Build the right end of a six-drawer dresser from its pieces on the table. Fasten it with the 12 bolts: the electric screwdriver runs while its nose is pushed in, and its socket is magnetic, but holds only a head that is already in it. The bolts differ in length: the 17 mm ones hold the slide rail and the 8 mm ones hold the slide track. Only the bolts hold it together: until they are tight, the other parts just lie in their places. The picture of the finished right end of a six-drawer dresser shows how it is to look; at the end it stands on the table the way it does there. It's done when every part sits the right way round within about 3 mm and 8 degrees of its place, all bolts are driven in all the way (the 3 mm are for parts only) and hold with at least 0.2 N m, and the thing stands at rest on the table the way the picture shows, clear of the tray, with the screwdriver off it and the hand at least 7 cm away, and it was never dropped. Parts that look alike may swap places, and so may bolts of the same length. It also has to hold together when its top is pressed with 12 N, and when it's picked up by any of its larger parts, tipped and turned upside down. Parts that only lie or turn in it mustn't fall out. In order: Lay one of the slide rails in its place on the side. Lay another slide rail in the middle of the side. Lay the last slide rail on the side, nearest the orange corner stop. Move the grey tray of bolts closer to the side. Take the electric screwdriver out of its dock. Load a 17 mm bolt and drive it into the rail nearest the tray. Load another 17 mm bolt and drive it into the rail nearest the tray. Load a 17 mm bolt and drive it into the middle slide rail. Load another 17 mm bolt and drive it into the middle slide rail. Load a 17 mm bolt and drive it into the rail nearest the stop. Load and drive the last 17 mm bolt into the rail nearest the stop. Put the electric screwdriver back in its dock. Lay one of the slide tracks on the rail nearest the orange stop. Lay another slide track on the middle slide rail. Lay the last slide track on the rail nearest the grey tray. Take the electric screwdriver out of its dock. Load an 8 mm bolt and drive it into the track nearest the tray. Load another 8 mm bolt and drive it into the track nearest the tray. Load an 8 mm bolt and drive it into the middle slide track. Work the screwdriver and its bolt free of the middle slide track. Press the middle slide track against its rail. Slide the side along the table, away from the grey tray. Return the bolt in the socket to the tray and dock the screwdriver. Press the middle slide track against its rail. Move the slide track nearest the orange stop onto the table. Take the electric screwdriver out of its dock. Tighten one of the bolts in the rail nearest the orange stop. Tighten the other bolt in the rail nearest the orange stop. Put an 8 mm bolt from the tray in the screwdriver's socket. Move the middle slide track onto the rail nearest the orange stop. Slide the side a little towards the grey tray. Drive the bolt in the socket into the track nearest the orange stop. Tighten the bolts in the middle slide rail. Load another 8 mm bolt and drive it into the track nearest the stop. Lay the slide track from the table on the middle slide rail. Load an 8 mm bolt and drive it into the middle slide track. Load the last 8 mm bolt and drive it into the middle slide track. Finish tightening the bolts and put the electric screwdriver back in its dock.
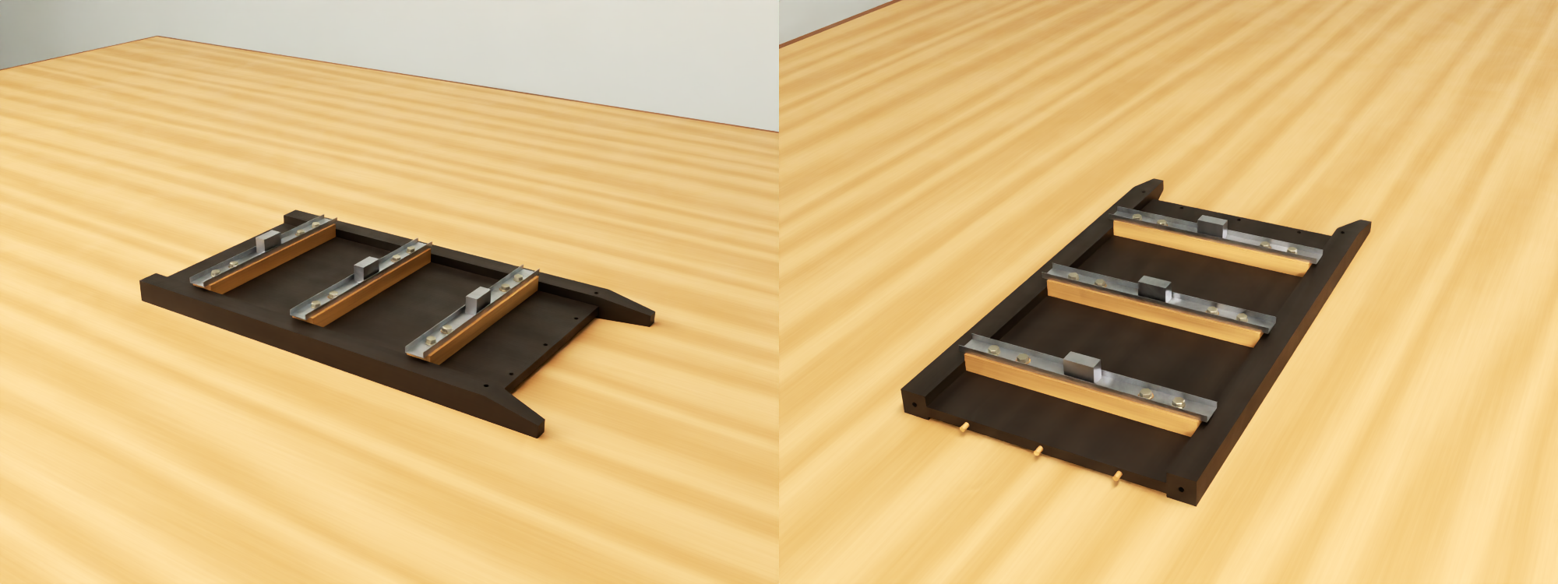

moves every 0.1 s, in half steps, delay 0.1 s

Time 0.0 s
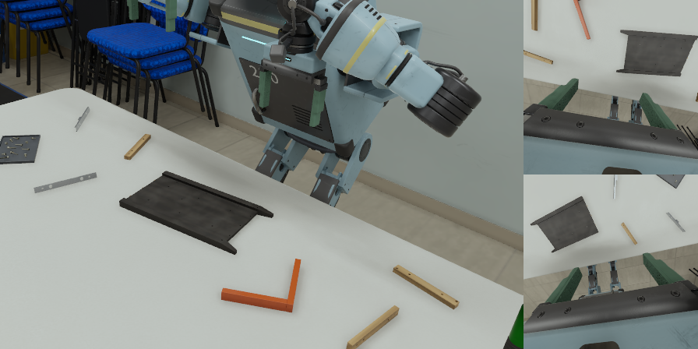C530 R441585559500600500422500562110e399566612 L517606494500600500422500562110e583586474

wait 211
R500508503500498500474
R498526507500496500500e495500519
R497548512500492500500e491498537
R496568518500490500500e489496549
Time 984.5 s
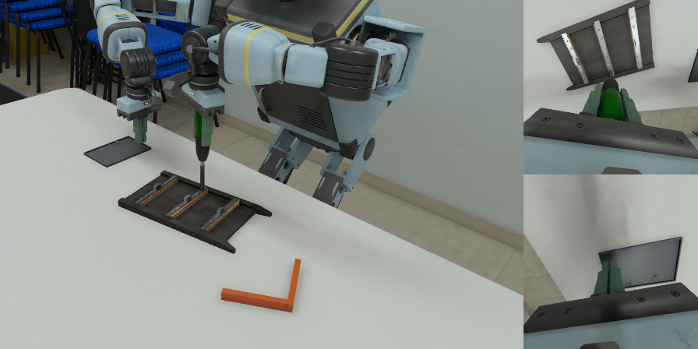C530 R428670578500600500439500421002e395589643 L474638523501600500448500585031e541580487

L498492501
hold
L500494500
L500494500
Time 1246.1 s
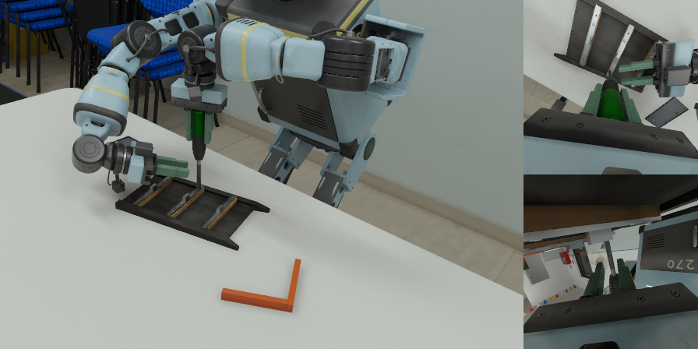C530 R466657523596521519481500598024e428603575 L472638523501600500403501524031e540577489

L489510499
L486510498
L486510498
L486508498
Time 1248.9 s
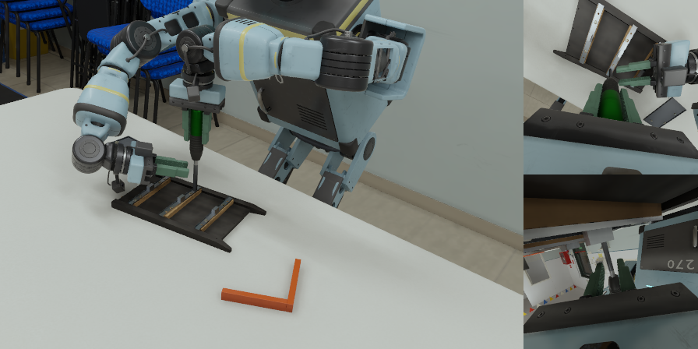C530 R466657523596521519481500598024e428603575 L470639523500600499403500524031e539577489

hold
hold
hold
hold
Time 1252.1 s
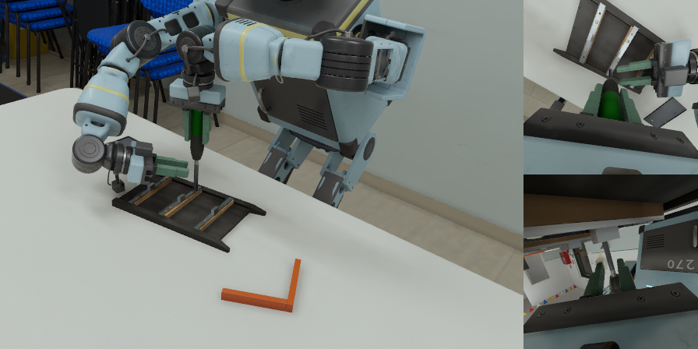C530 R466657523596521519481500598024e428603575 L471639523500600500403500524030e539577489

hold
hold
hold
hold
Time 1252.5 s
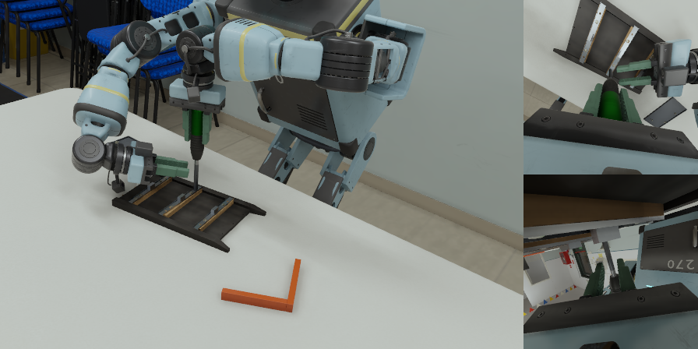C530 R466657523596521519481500598024e428603575 L471639523500600500403500524030e539577489

hold
hold
hold
hold
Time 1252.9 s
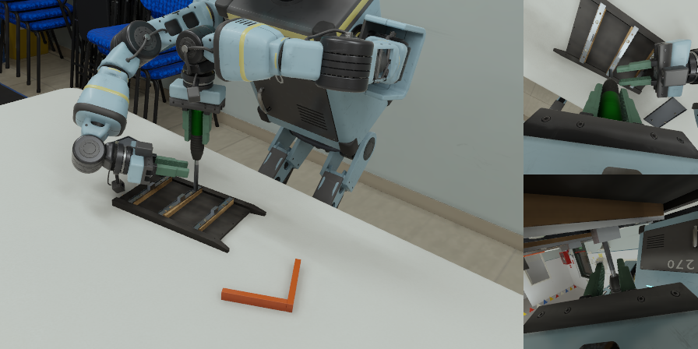C530 R466657523596521519481500598024e428603575 L471639523500600500403500524031e539577489

hold
hold
hold
hold
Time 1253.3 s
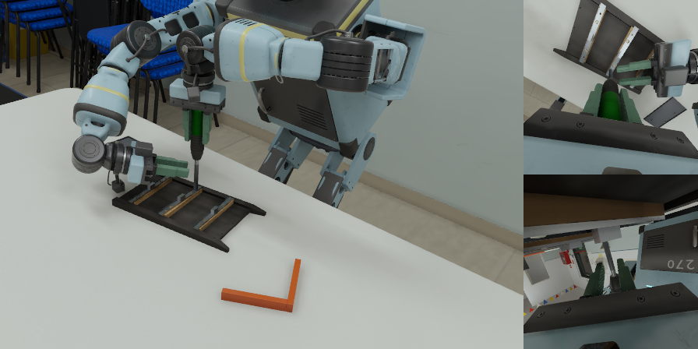C530 R466657523596521519481500598024e428603575 L471639523500600500403500524030e539577489

hold
hold
hold
hold
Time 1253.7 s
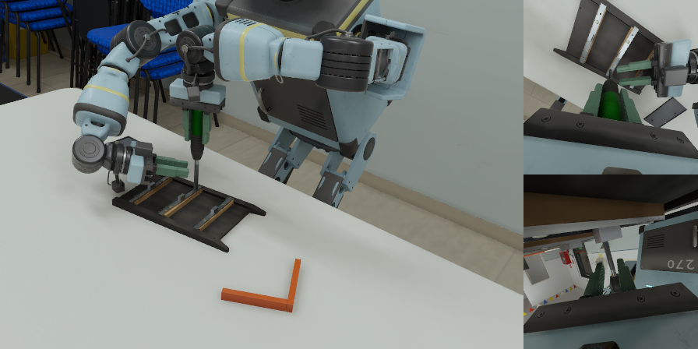C530 R466657523596521519481500598024e428603575 L471639523500600500403500524030e539577489

hold
hold
hold
hold
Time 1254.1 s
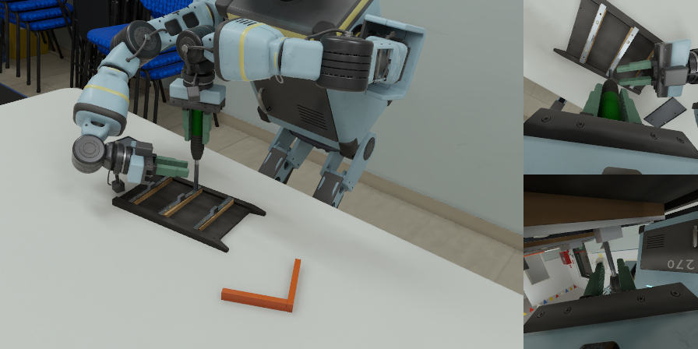C530 R466657523596521519481500598024e428603575 L471639523500600500403500524031e539577489

hold
L500502500
hold
hold
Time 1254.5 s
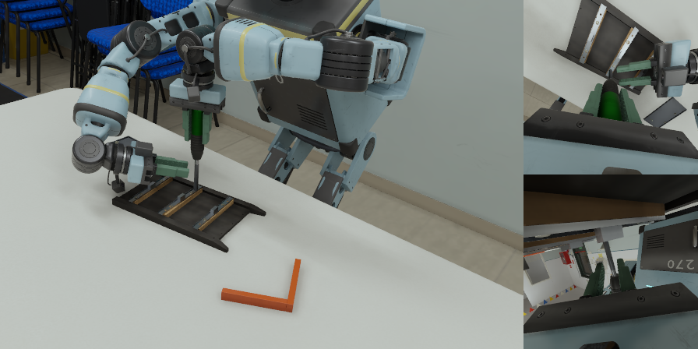C530 R466657523596521519481500598024e428603575 L471639523500600500403500524031e539577489

hold
hold
hold
hold
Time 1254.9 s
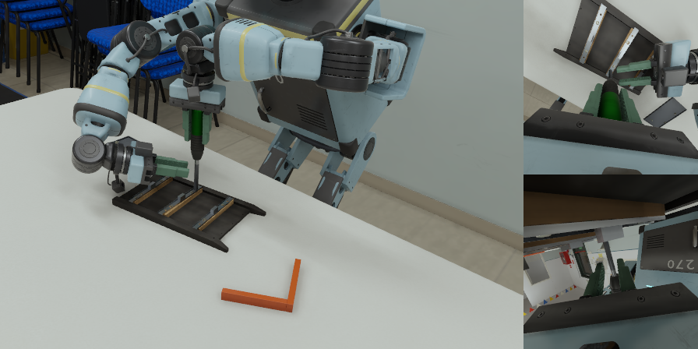C530 R466657523596521519481500598024e428603575 L471639523500600499403500524031e539577489

hold
hold
hold
hold
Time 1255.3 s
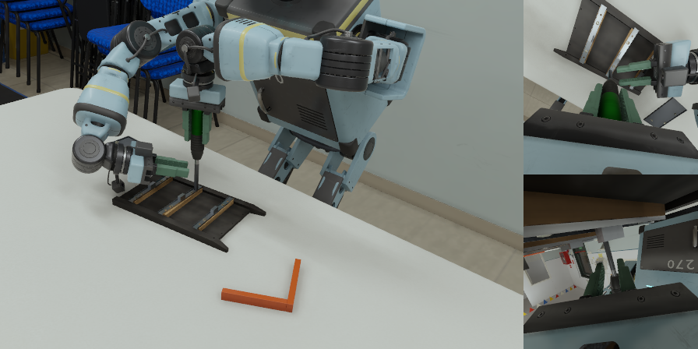C530 R466657523596521519481500598024e428603575 L471639523500600499403500524030e539577489

hold
hold
hold
hold
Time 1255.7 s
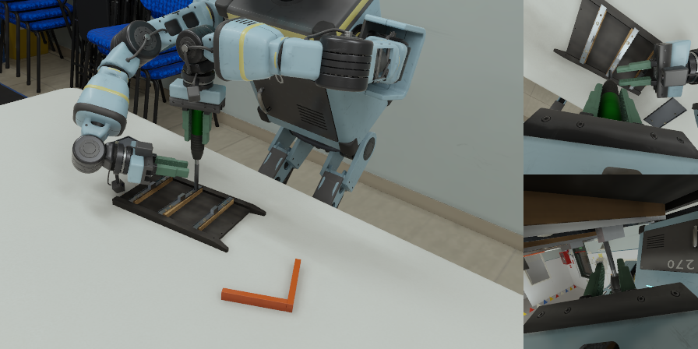C530 R466657523596521519481500598024e428603575 L471639523500600499403500524031e539577489

hold
hold
hold
hold
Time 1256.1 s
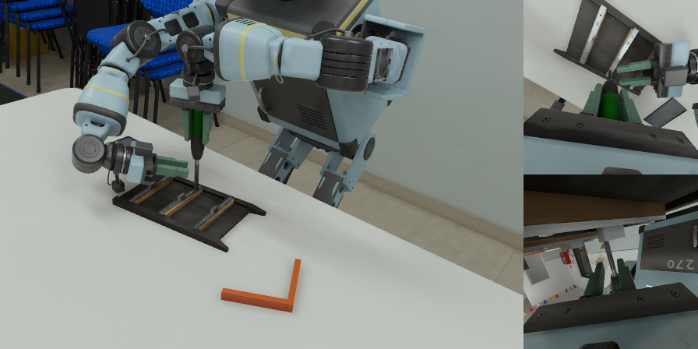C530 R466657523596521519481500598024e428603575 L471639523500600499403500524030e539577489

L498500501
hold
hold
hold
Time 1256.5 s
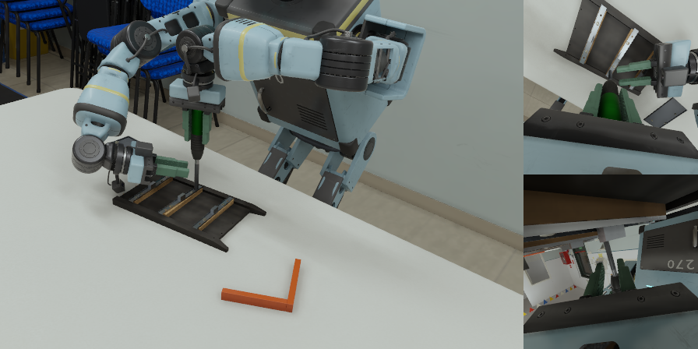C530 R466657523596521519481500598024e428603575 L471639523500600499403500523031e539577489

hold
hold
hold
hold
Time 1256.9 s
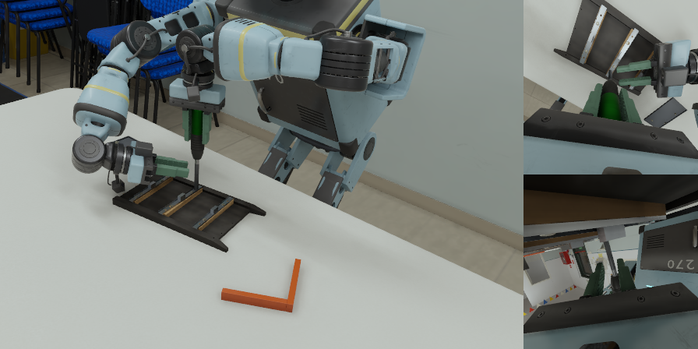C530 R466657523596521519481500598024e428603575 L470639523501600499403501524031e539577489

hold
hold
hold
hold
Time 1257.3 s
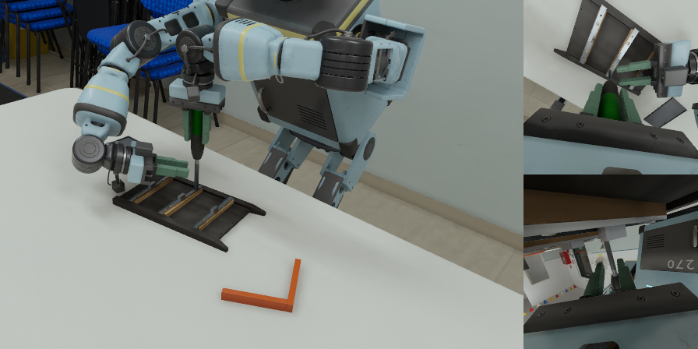C530 R466657523596521519481500598024e428603575 L470639523500600499403500524031e539577489

hold
hold
hold
hold
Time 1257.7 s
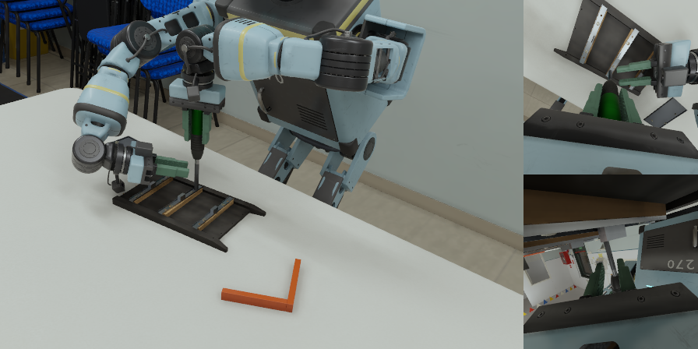C530 R466657523596521519481500598024e428603575 L470639523500600499403501523030e539577489

hold
hold
hold
hold
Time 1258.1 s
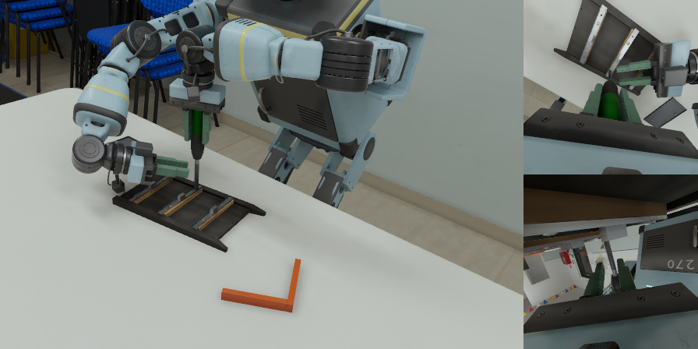C530 R466657523596521519481500598024e428603575 L470639523500600499403501523031e539577489

hold
hold
hold
hold
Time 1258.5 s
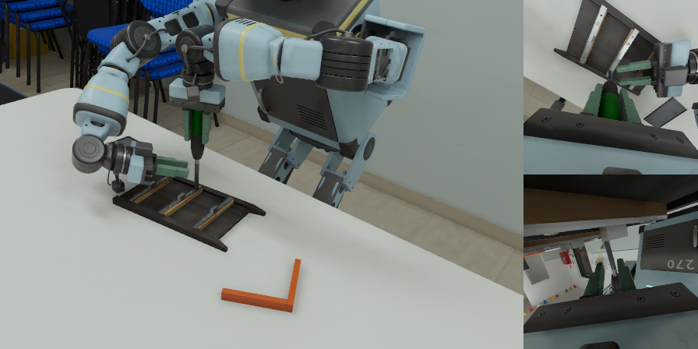C530 R466657523596521519481500598024e428603575 L470638523500600500403500523031e539577489

hold
hold
hold
hold
